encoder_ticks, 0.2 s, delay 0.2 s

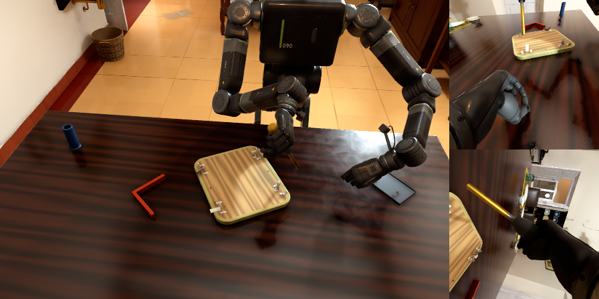R joints 40 7 -45 107 -24 -92 -14, 546 -106 229, 47 -70 -54, 85 53 6, 0, tips 16 58 117, 23 48 123, 5 41 119, -10 39 73, -21 37 70. L joints 45 44 -52 76 104 -69 -35, 450 191 52, -41 -29 -87, -56 83 -1, 0, tips 18 -40 106, 19 -52 108, 7 -45 64, -10 -42 57, -21 -41 52. Torso joints 309. Base. Camera 1302 -142 943, -73 -8 -68, -11 99 -1
2500,2130,1538,3265,1778,997,1888,0,16,58,117,23,48,123,5,41,119,-10,39,73,-21,37,70,2557,2547,1457,2910,3235,1266,1652,0,18,-40,106,19,-52,108,7,-45,64,-10,-42,57,-21,-41,52,309,0,0,2048

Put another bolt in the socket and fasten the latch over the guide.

2500,2128,1540,3266,1780,994,1887,0,21,64,114,20,39,119,5,42,119,-10,41,66,-20,39,60,2528,2527,1476,2948,3240,1370,1849,0,19,-43,105,20,-49,106,7,-45,64,-10,-42,57,-21,-41,53,309,0,0,2048
